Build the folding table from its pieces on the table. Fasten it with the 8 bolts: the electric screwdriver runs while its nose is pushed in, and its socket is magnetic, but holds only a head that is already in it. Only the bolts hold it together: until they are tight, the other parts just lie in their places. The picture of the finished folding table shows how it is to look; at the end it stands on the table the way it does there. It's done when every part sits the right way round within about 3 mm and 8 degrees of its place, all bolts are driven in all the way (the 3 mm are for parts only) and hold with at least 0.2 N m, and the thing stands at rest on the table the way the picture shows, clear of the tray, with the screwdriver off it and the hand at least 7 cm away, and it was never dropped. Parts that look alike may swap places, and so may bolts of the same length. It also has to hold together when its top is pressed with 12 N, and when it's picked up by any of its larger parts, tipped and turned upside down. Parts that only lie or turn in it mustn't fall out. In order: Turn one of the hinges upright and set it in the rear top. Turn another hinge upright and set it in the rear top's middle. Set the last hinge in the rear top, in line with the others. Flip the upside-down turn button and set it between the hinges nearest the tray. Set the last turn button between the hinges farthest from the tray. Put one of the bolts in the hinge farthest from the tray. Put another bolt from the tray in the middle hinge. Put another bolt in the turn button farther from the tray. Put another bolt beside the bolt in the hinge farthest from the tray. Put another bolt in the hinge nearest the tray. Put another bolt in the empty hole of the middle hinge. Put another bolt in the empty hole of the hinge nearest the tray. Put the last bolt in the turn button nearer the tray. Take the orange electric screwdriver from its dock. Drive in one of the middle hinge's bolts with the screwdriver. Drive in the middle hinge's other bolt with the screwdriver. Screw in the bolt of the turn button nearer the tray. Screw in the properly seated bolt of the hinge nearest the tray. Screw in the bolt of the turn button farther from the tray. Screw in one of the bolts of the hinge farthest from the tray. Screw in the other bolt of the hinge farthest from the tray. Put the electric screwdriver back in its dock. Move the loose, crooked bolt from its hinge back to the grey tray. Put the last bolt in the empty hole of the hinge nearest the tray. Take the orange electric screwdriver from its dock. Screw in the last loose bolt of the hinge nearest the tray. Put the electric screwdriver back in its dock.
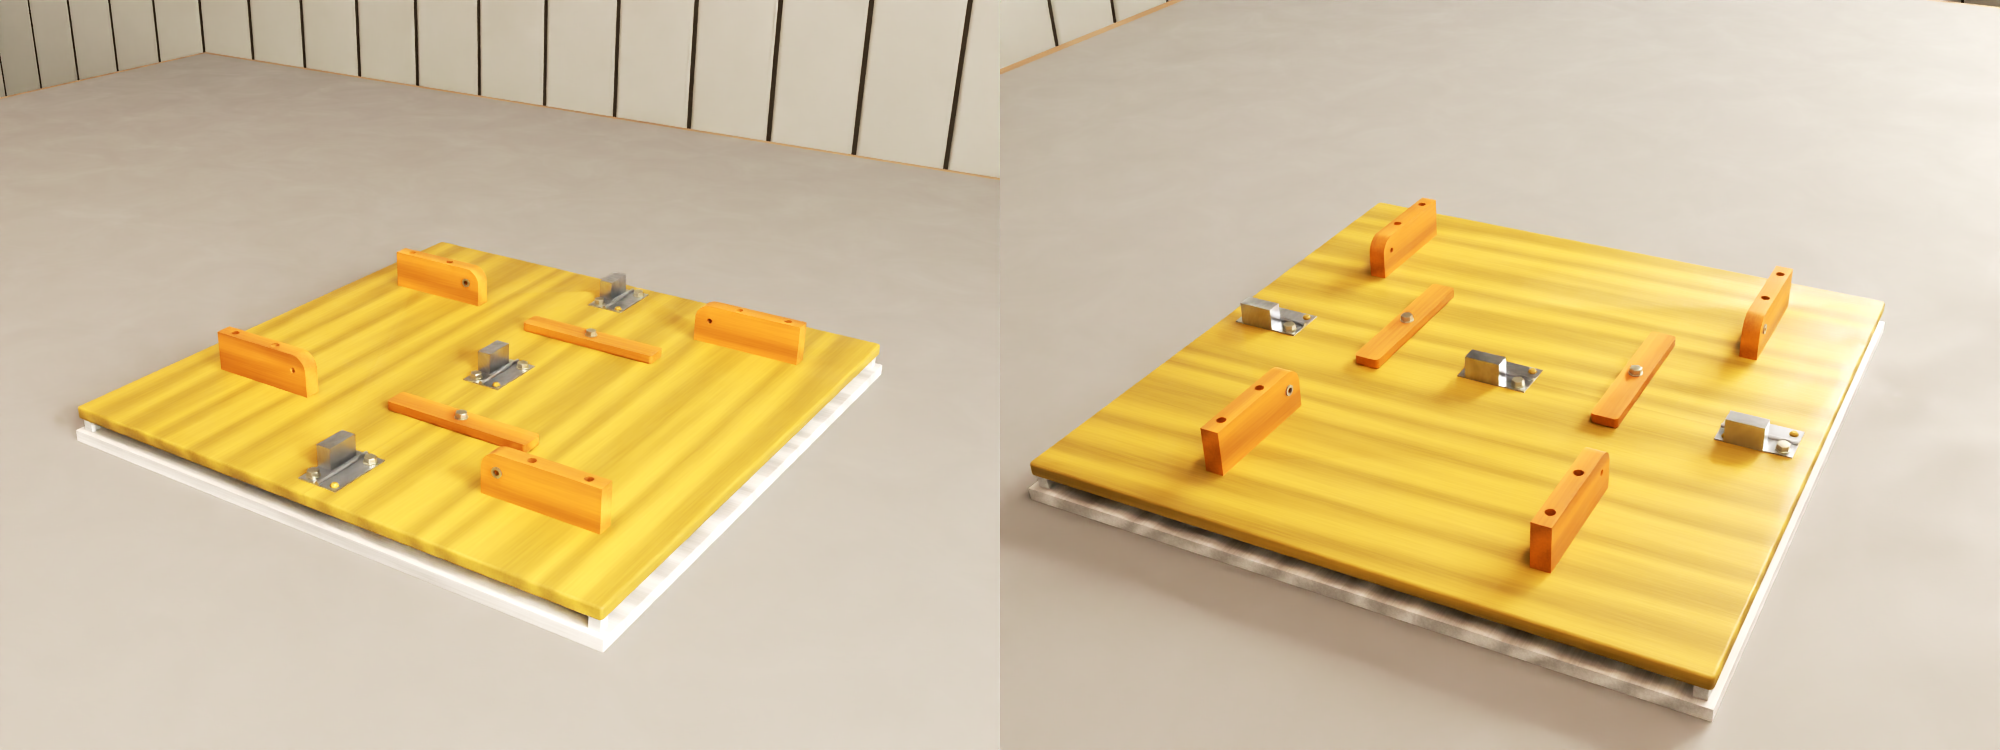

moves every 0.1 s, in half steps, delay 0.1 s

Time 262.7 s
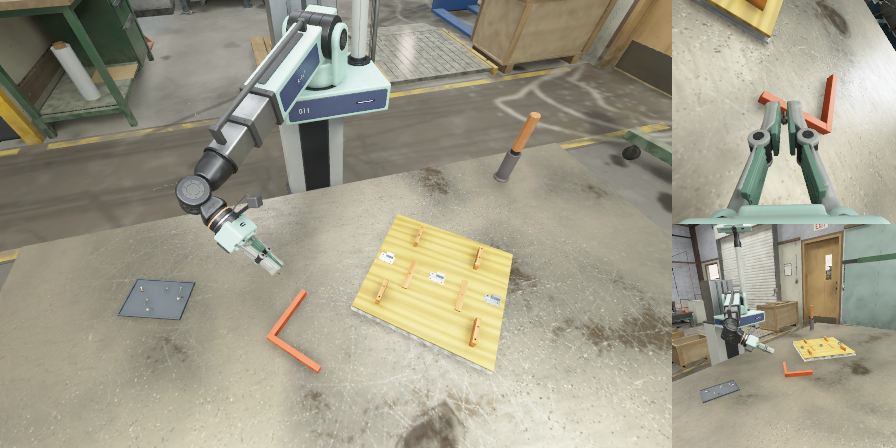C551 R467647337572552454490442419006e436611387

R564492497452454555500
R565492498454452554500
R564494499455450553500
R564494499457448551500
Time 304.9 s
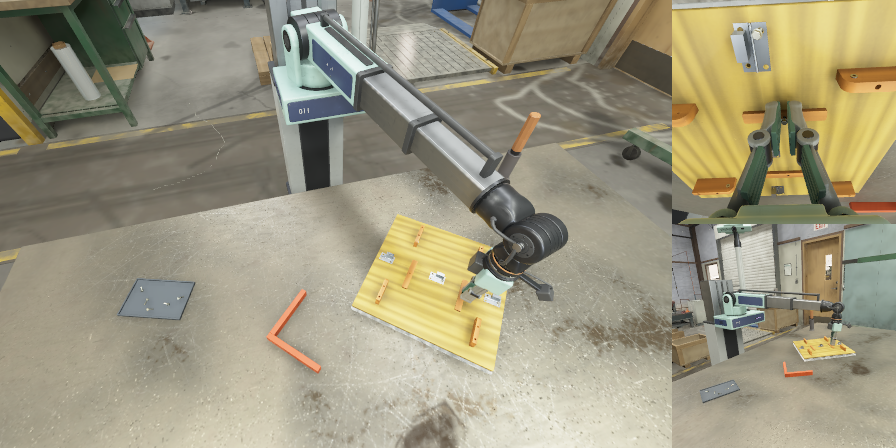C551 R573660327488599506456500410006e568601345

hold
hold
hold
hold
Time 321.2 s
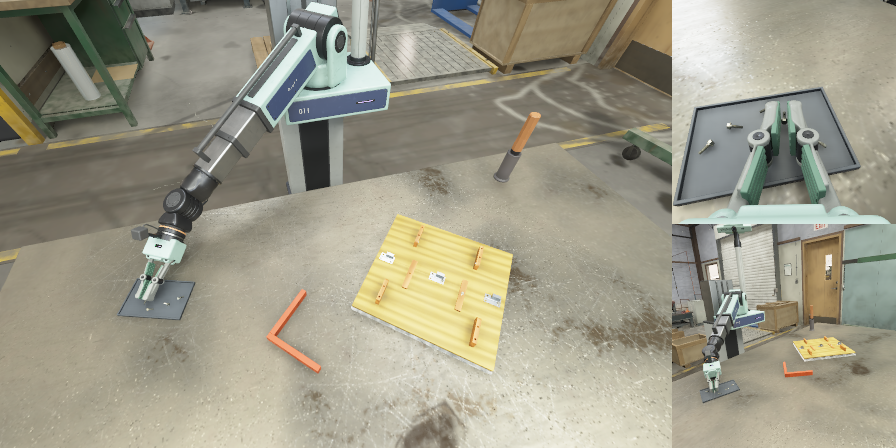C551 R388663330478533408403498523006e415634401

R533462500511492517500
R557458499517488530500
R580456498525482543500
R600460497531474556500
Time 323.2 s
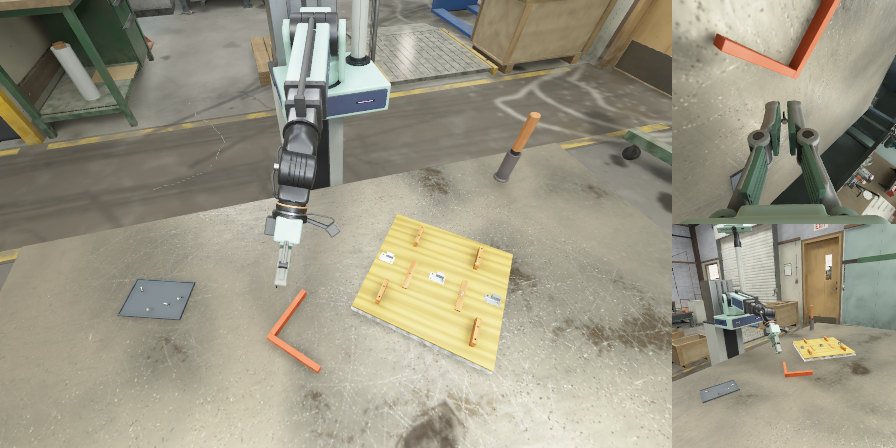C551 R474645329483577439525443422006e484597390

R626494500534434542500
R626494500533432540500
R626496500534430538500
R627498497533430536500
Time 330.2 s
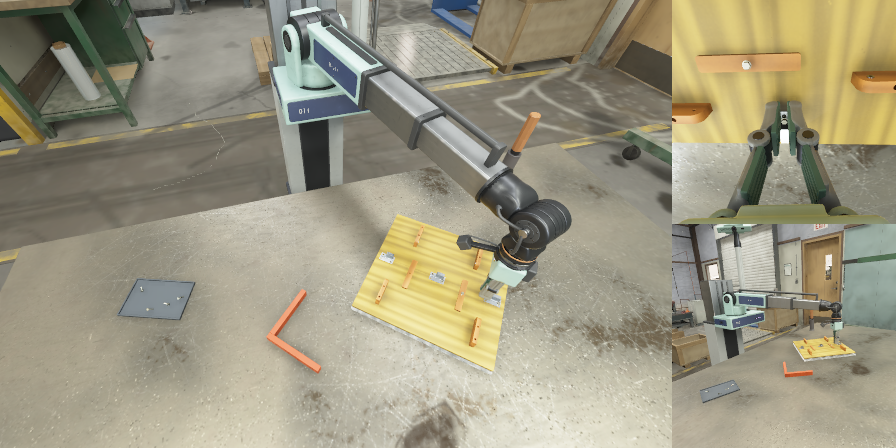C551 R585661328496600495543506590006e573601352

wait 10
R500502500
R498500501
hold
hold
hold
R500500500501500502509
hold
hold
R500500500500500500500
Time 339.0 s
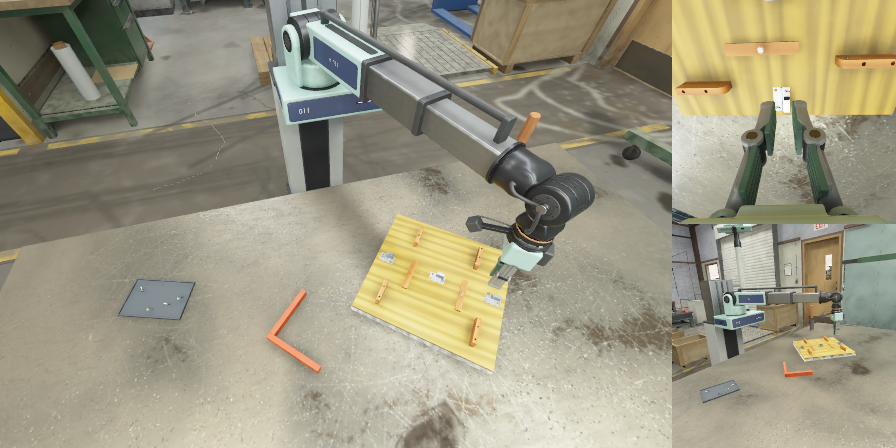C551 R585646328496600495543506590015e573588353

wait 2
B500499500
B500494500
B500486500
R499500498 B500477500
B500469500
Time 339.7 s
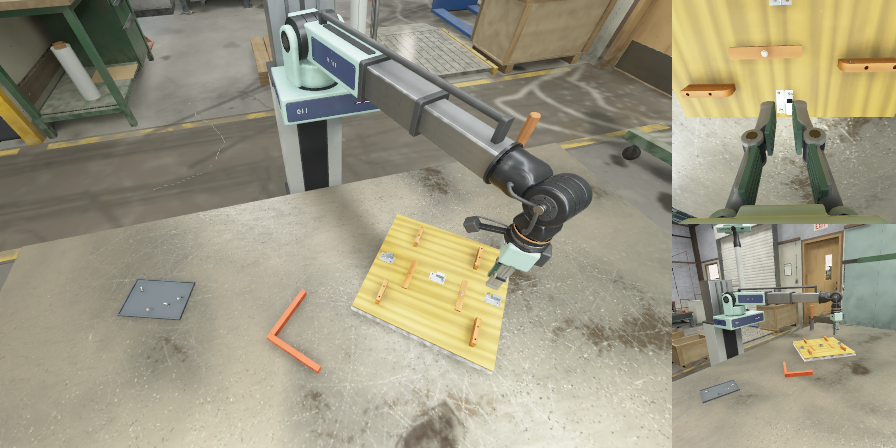C551 R581646327495600495543506590015e568588351

B500462500
B500455500
B500449500
B500444500
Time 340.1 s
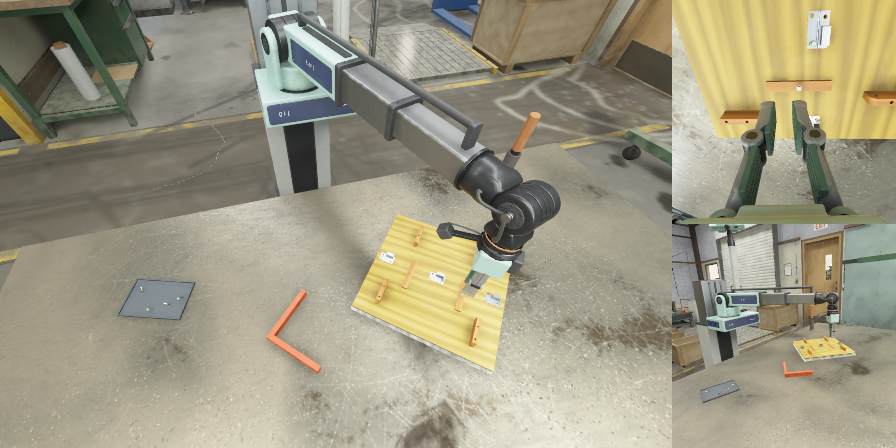C551 R564646322495600495543506590015e549588346

B500440500
B500436500
B500433500
B500430500
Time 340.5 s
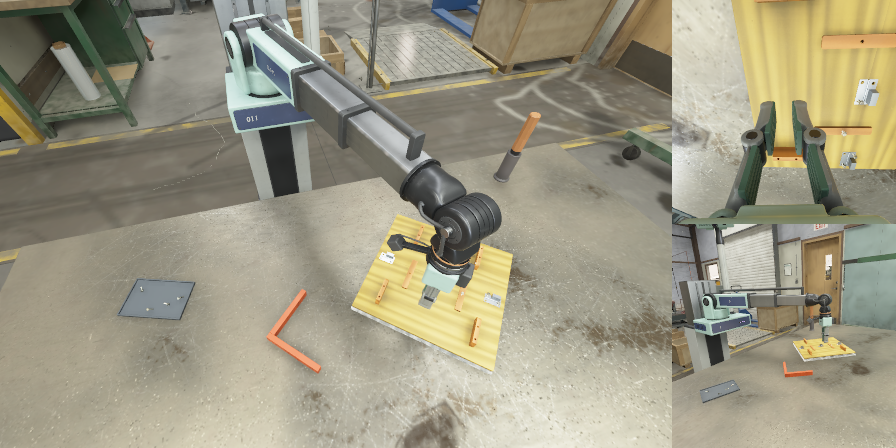C551 R539646315496600495543506590015e523588339

B500429500
B500428500
B500429500
B500431500
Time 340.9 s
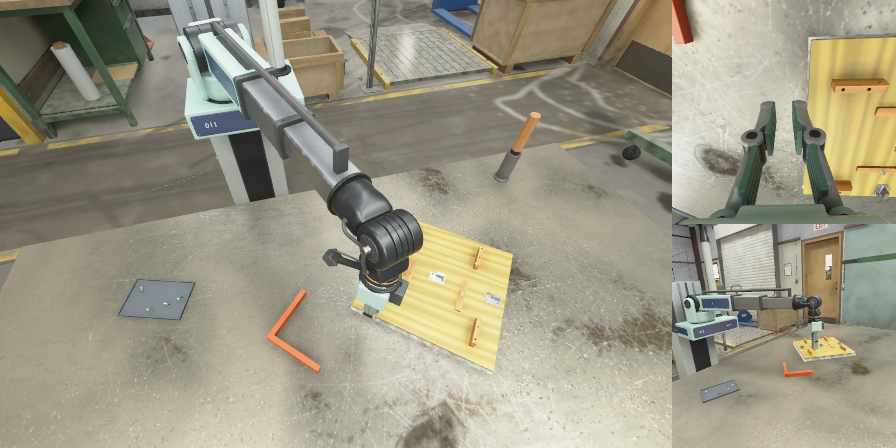C551 R509646307496600495543506590015e493588331

B500433500
B500436500
B500441500
B500446500
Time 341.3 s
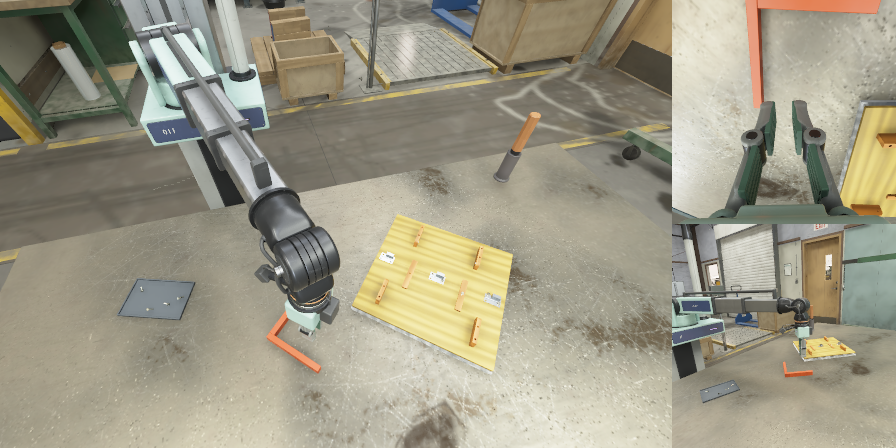C551 R481646300496600495543506590015e466588324

B500451500
B500457500
B500464500
B500471500
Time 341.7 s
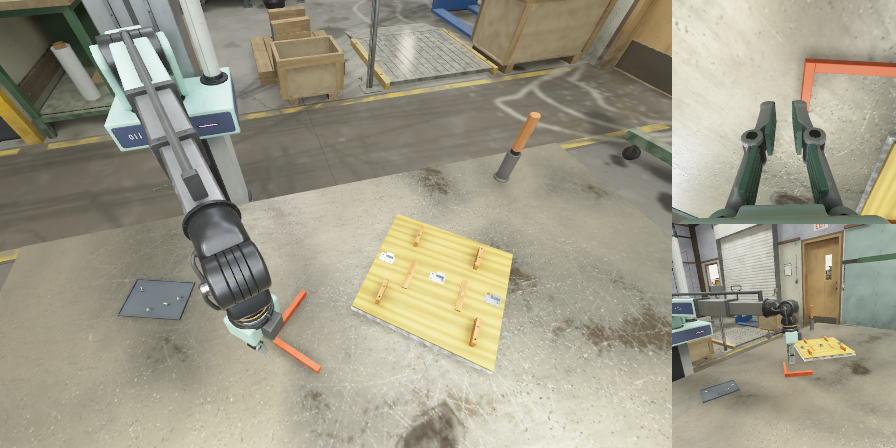C551 R461646295496600495543506590015e448588319

B499479500
B499487500
hold
hold
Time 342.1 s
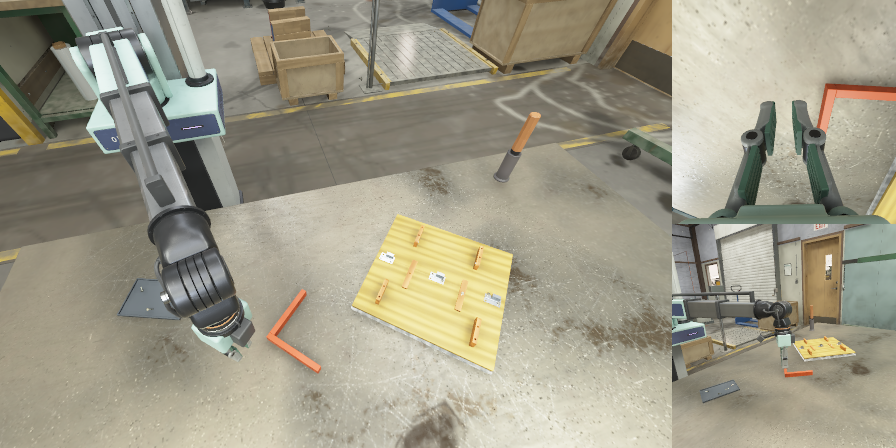C551 R453646293496600495543506590015e441588318

hold
hold
hold
hold
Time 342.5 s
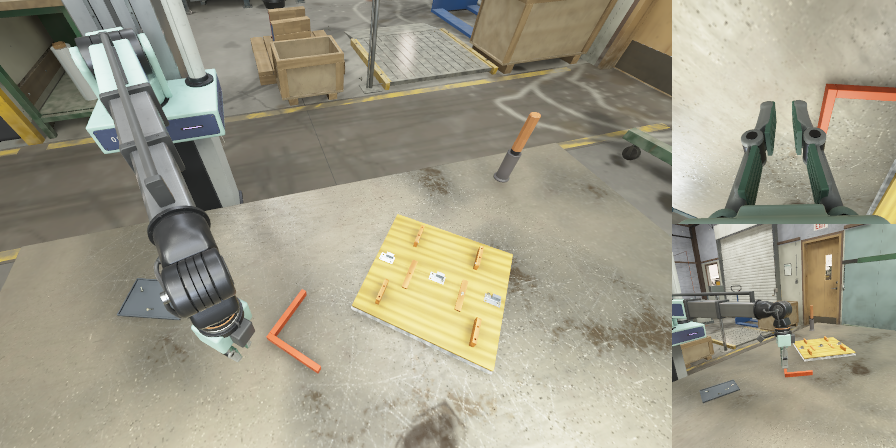C551 R454646293496600495543506590015e442588318

hold
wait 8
R495498503501506497500
R490498506503512493500
R480496513509526487500
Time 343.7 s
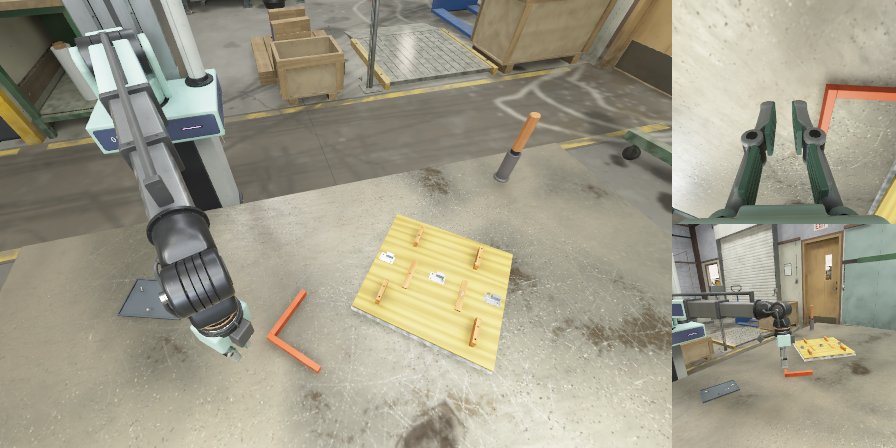C551 R453646293497600496546505589015e441587318

R471496521513538480500
R457498530519552474500
R449500535524564470500
R445504540530570469500
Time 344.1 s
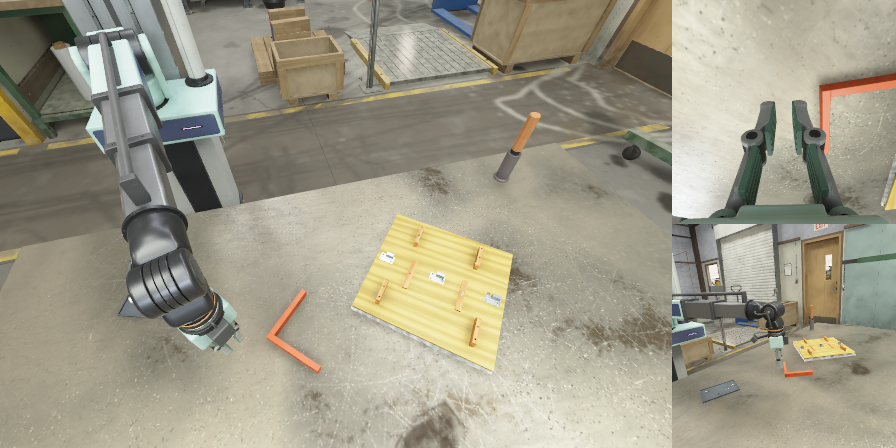C551 R447646297509600504566491574015e429587318

R443506541535572470500
R442508542539570472500
R442508542542570473500
R440508543546568475500
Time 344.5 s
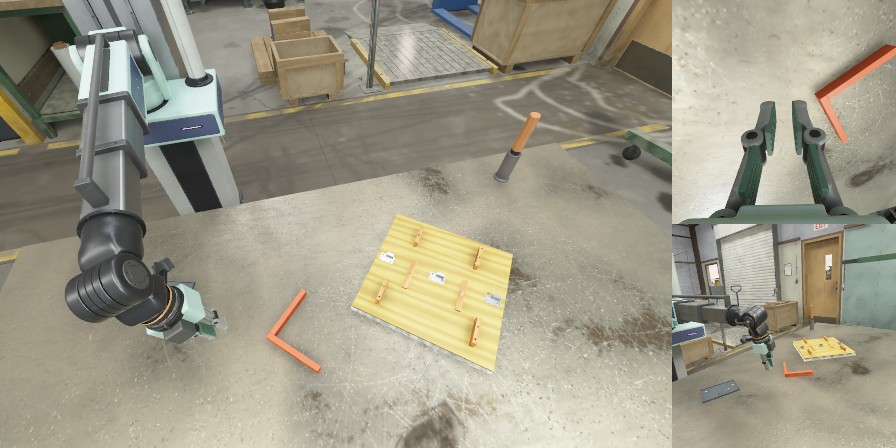C551 R438647304529594516586467539015e411591319

R440510543550568477500
R439510542554566480500
R441512541557564482500
R441514541560560483500
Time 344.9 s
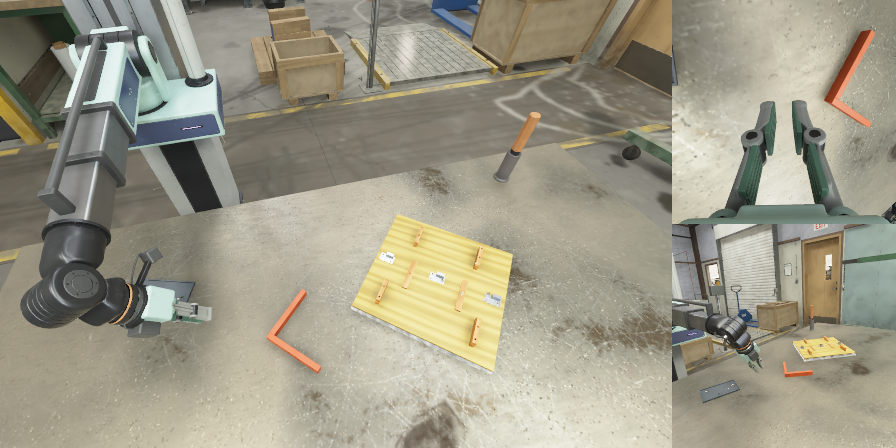C551 R428649311548584527587452494015e393598321

R441514541562556486500
R441516541565554487500
R441516541569552489500
R441518541572548489500
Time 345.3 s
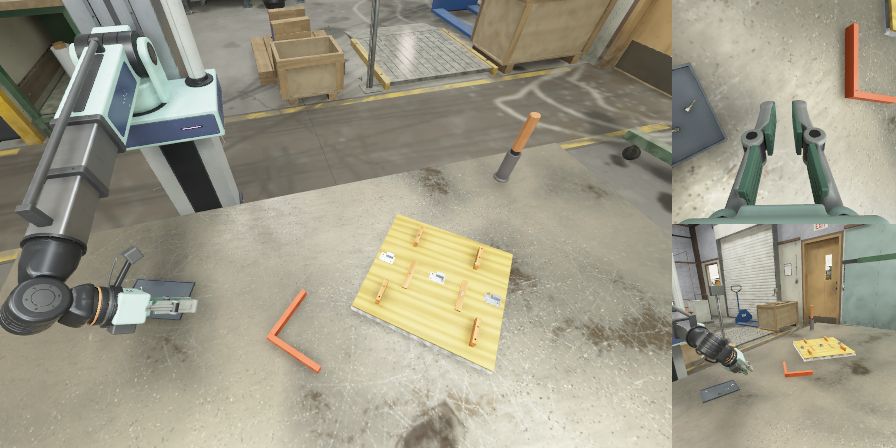C551 R419651318564568536575456451015e377607323

R441520541573544491500
R441522541574540493500
R444526539571534495500
R452530533562526496500
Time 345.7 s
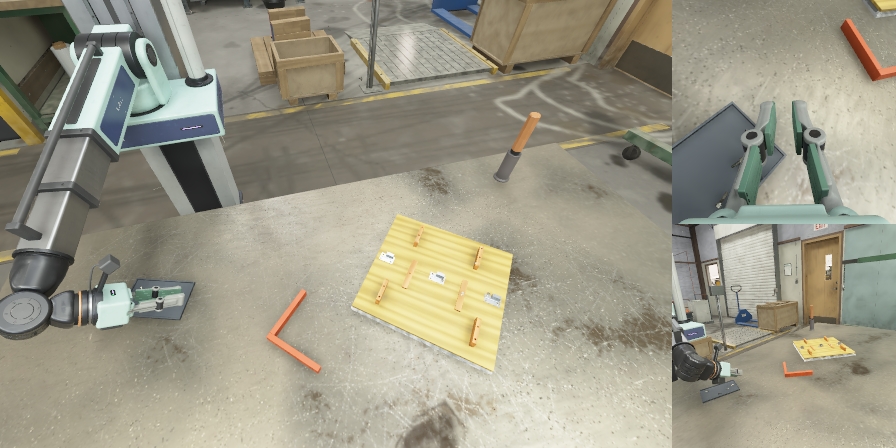C551 R409655325576548543558479421015e363619325

R464532526548520497500
R475534516532512498500
R485530510519506500500
R493524504
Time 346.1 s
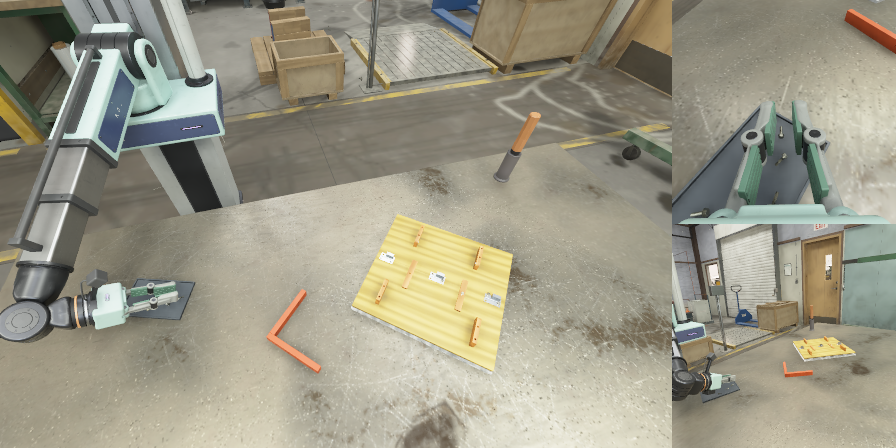C551 R404660329581537546551497414015e357629327

R498518501
hold
R500506500
hold
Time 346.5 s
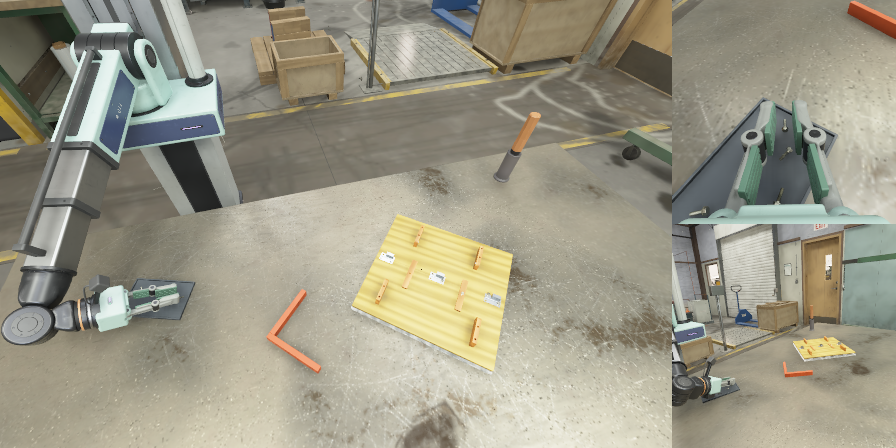C551 R404662329581537546550498414015e357631327

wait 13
R500500500500500500496
R499504498500498500500
R499510498497496499500
R499514498497494499500
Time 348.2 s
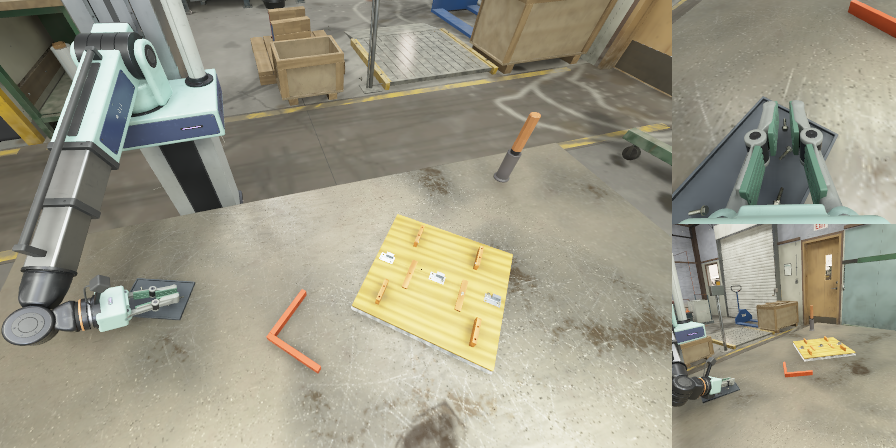C551 R404663329580537547551498414011e357632326

R497514499
R498512501
R500510500
hold
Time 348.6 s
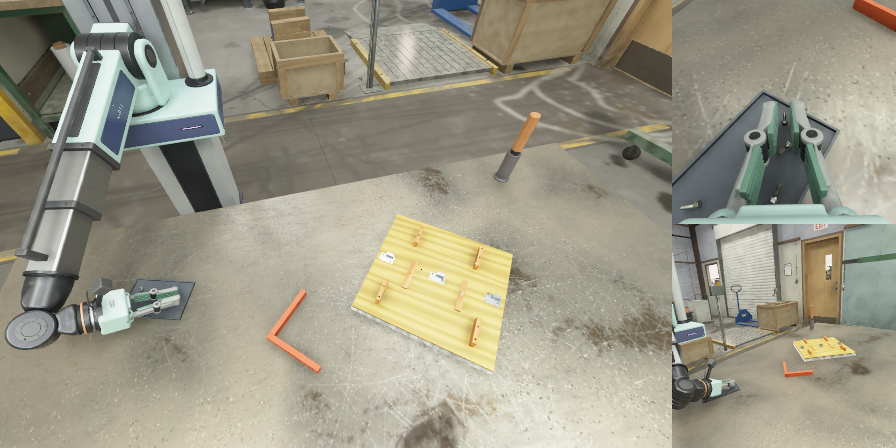C551 R404665329579537548553497415011e357633325

R500506500
hold
R500504500
hold
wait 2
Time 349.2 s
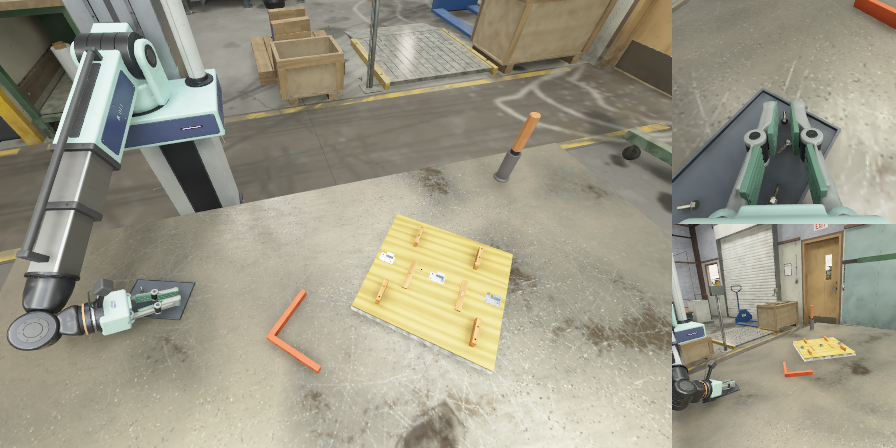C551 R404665329579537548553497415011e357634325

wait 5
R500504500500500500496
hold
hold
R500502500500500500497
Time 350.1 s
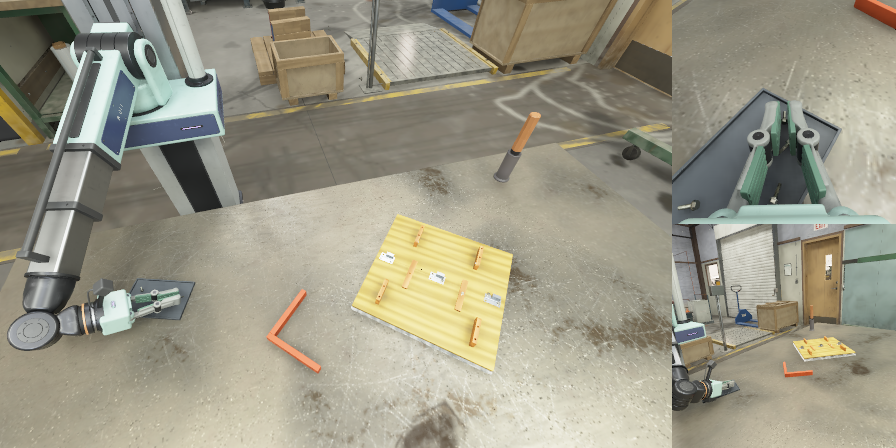C551 R404665329580537548553497415007e357634325

hold
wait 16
R500498500
R500494500
R500486500
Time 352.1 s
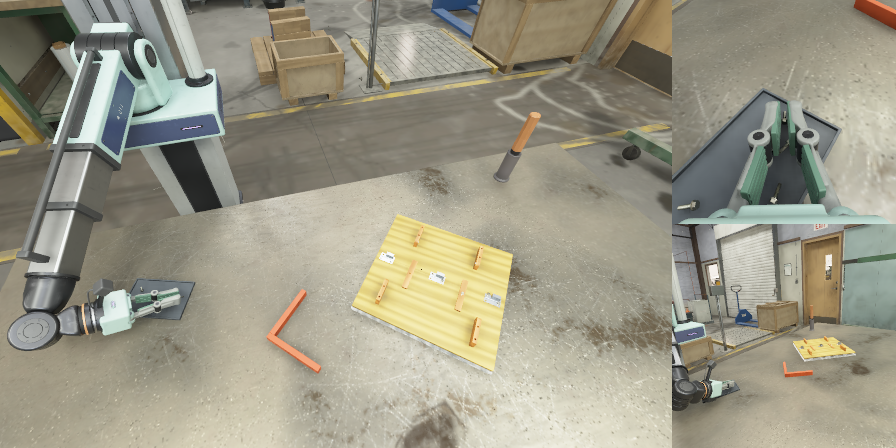C551 R404665329580537548553497415006e357634325

R503478501498500501500
R510472501493498500500
R521470503482494497500
R540472507467486493500
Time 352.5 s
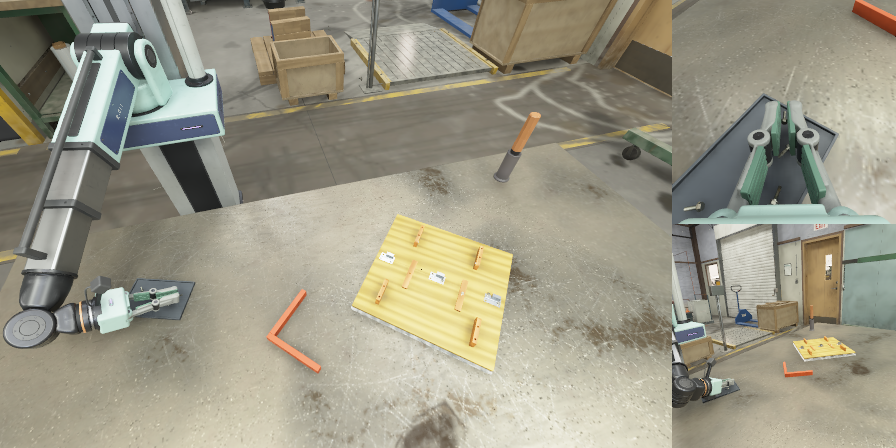C551 R404662329579538548553495416006e358630326

R557476511453478490500
R577478512441472486500
R588482515433466484500
R595486518428462484500
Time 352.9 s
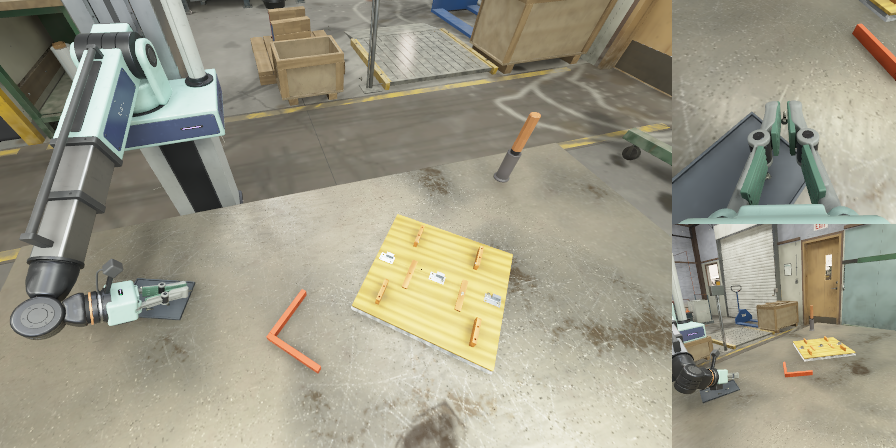C551 R414658330576546546562471427006e369623329

R596488516425458484500
R596490516426454486500
R596490516428452484500
R598490515429450486500
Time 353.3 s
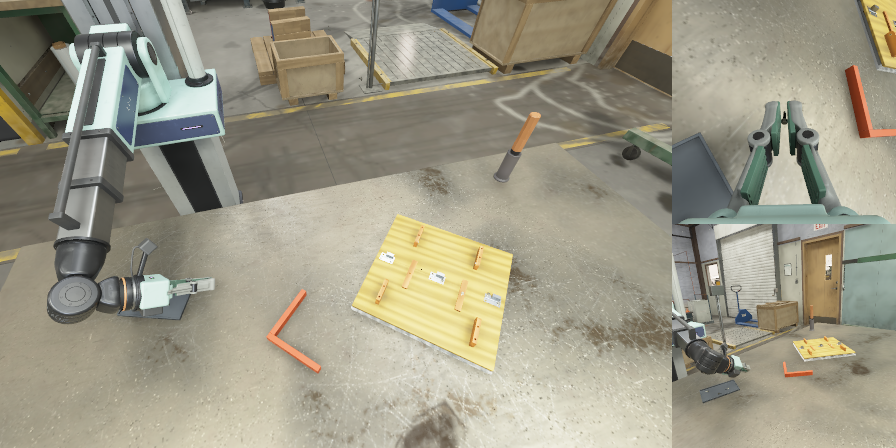C551 R429656333570558543572442461006e385615333

R598492515430448488500
R598492515433446488500
R596490516434444490500
R596492516437442491500
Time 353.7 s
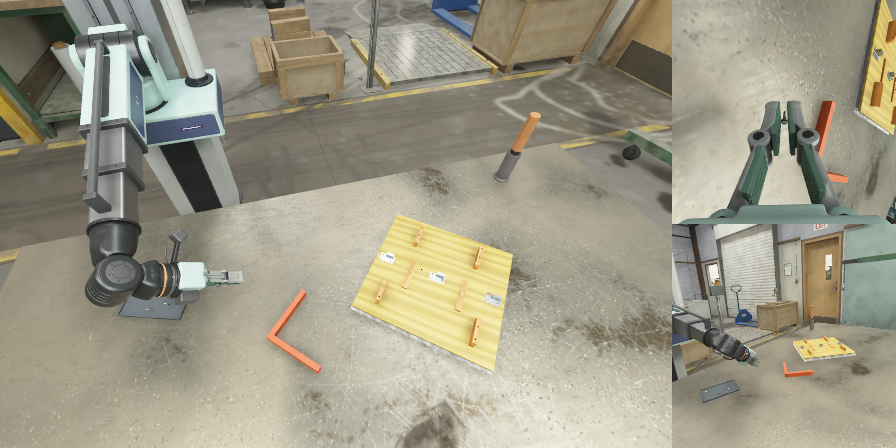C551 R445655335562569538572431508006e402609338

R596492516438440492500
R595494515440438491500
R595496515441436493500
R595496515444434494500
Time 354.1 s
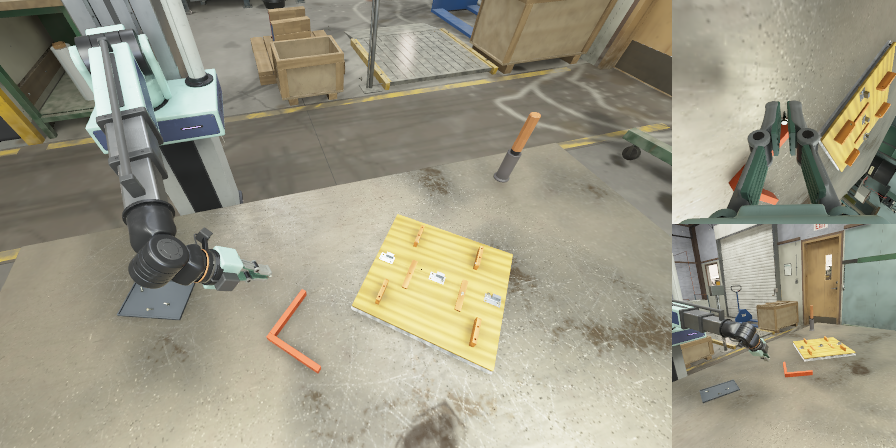C551 R461654337554578532558438553006e419604342

R595496515446432497500
R595496515448430498500
R595496515450428499500
R596496516452428500500
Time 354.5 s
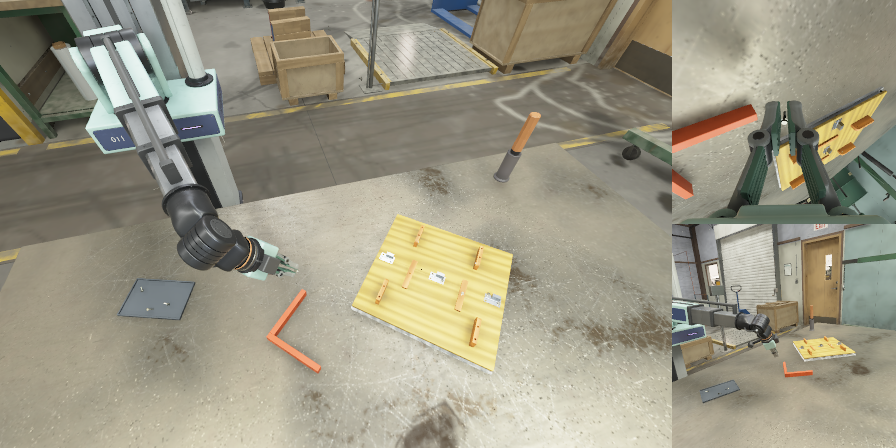C551 R477653340544586526530459586006e438600346

R597496518453426501500
R597498518456424502500
R598498515457424504500
R598498515460422504500
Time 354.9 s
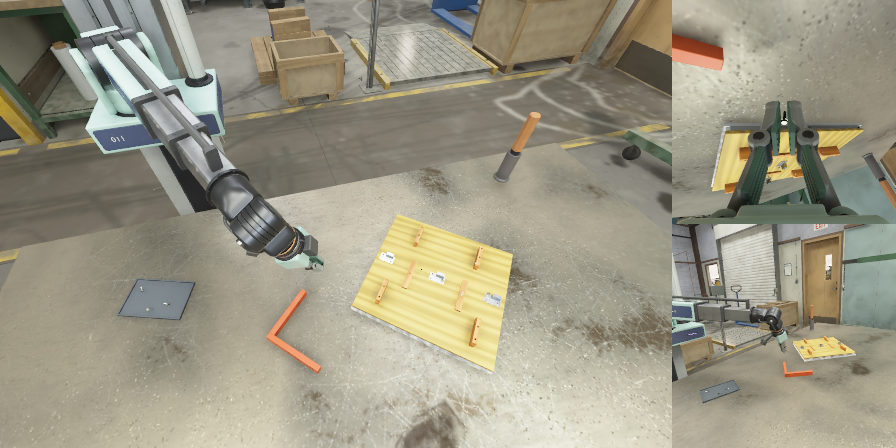C551 R492652343534592520490483598006e457597350

R598498515464422507500
R598498515465420508500
R598498515468420509500
R596500516469418511500
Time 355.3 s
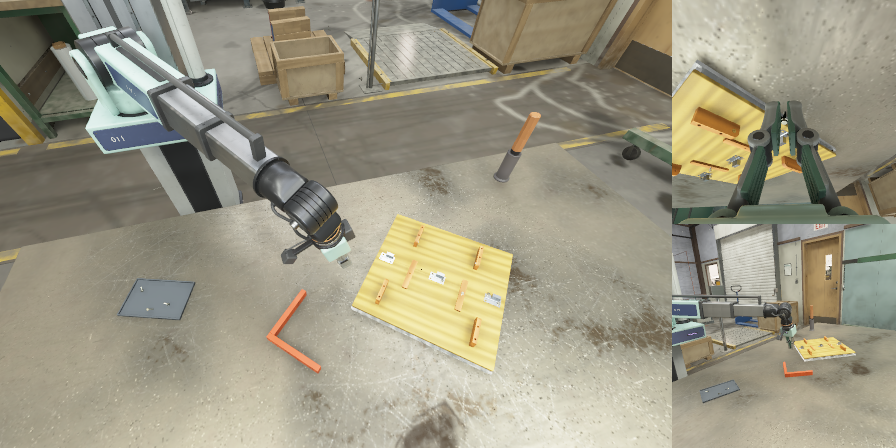C551 R508652345523597512449501586006e477594355

R596502516473418513500
R594504516475420513500
R588508515480426513500
R575514513484436513500
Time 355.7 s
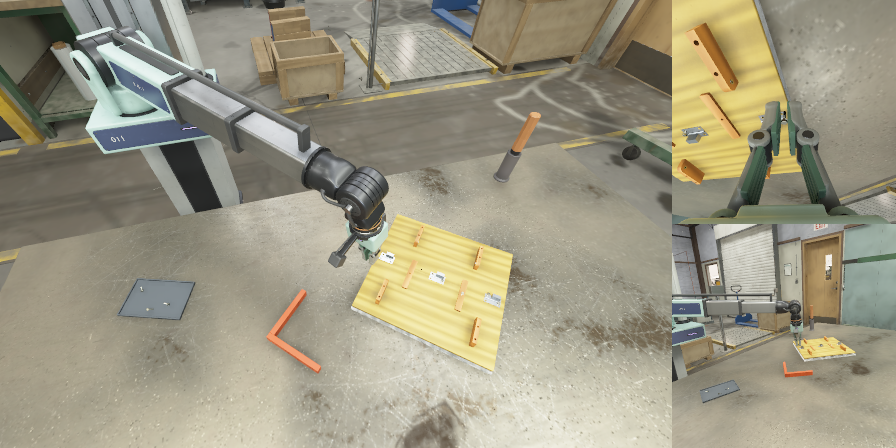C551 R523652348512599505416507555006e497594359

R559520510488450510500
R539526506493466507500
R522526505
R511522502498492501500
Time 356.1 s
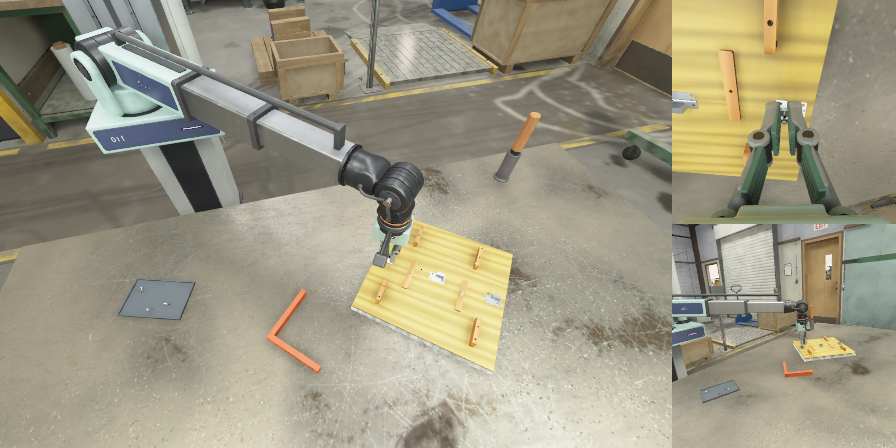C551 R532655350505600502405505530006e508597361

R503516501
R502510499
hold
R500502500
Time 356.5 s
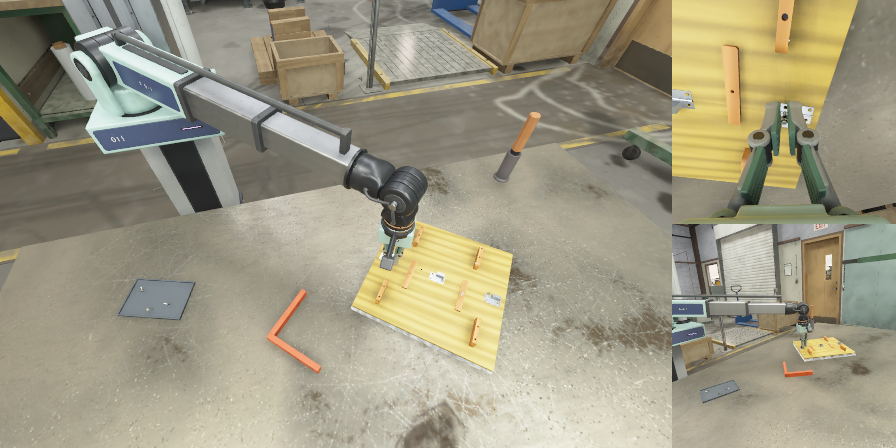C551 R533658350505600501404505528006e508598362

hold
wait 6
R499504498503500501500
R498506497
R498506497
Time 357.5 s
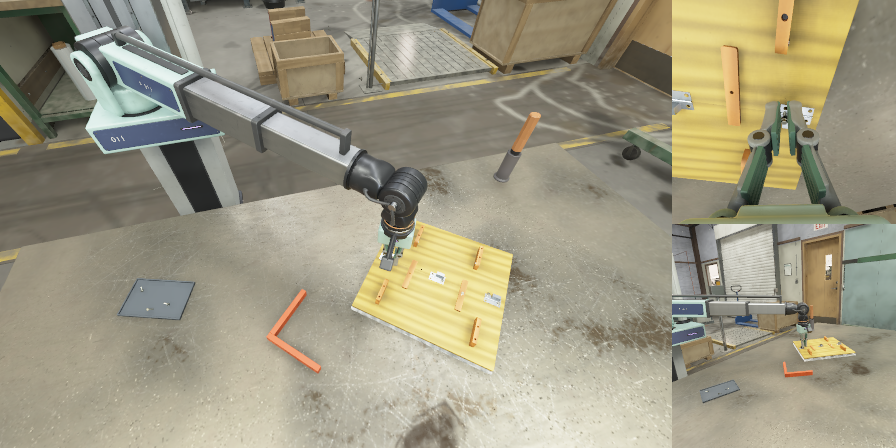C551 R533658350505600502404504528006e508599361

R499506498
hold
R500504500
R500504500
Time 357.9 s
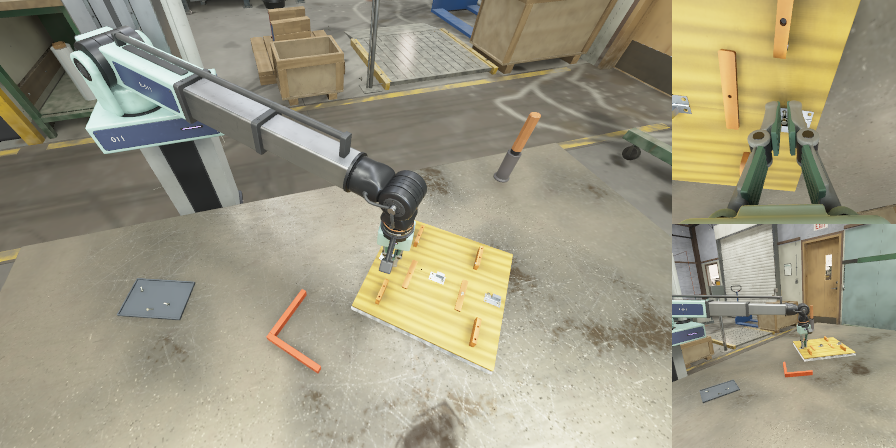C551 R533659350505600502404504528006e508600361

R500506500
R500506500
R500506500
hold
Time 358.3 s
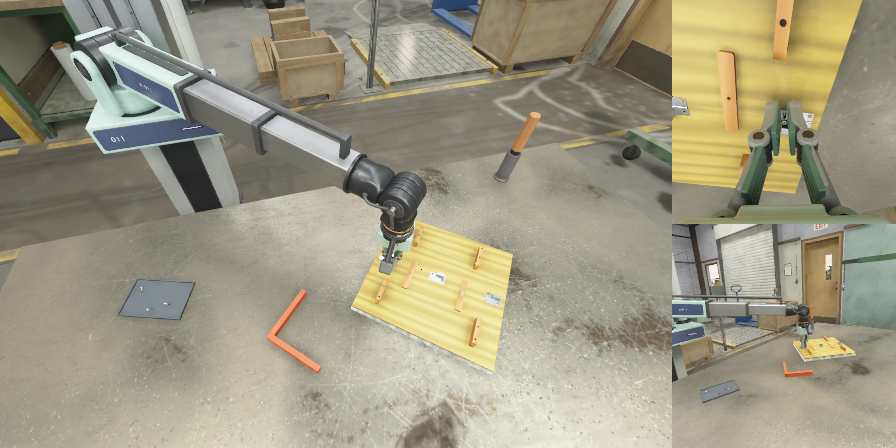C551 R533660350505600502404504528006e508600361

R500504500
hold
hold
hold
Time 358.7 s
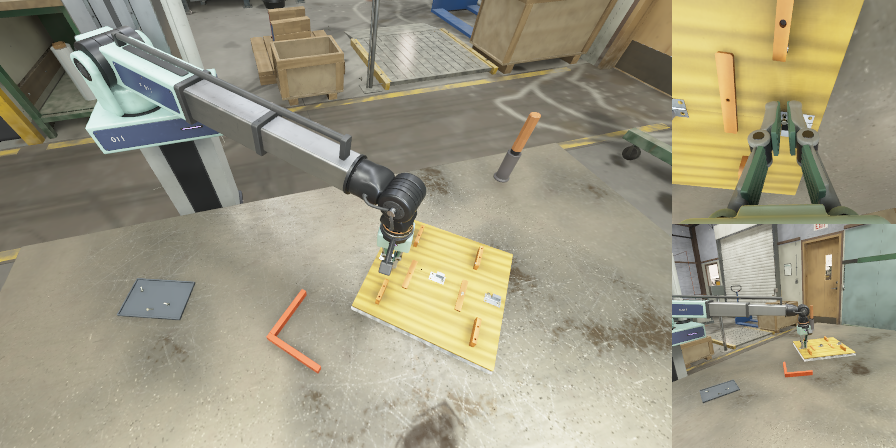C551 R533661350505600502404504528006e508601361

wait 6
R500500500498500501500
hold
R501502502496500500500
R499504503
hold
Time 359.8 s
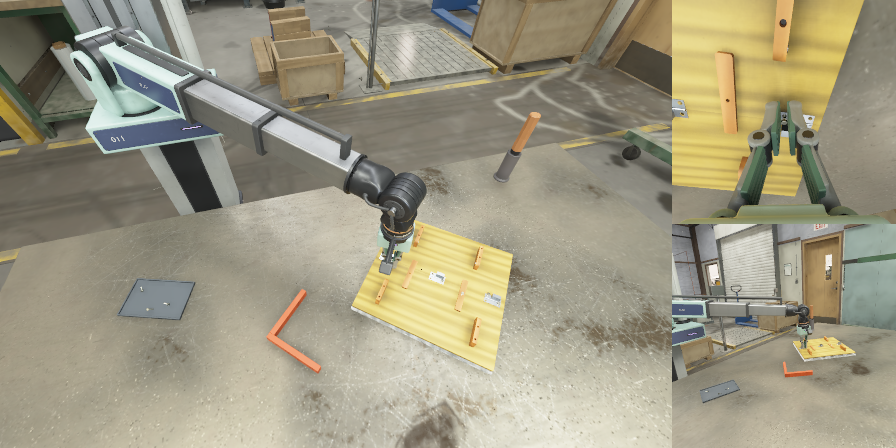C551 R533661350505600501404504528006e508601362

hold
hold
hold
R501504502
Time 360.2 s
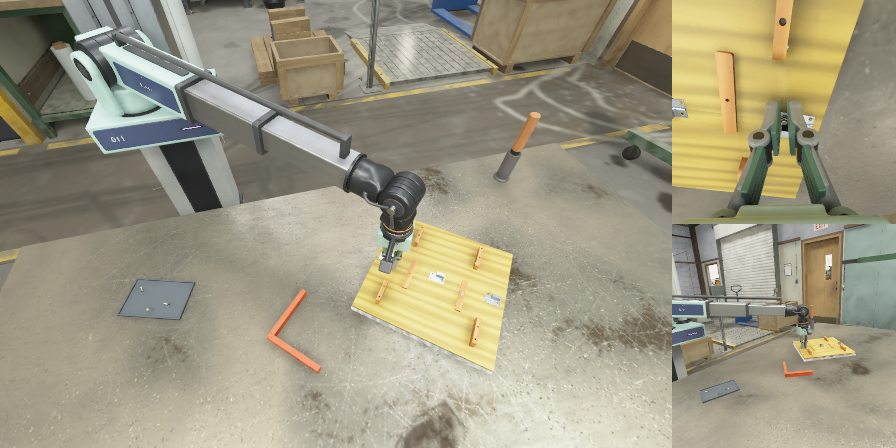C551 R533661350505600500404505528006e508601362

hold
hold
R500504500
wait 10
R499502498
hold
hold
R500500500
hold
hold
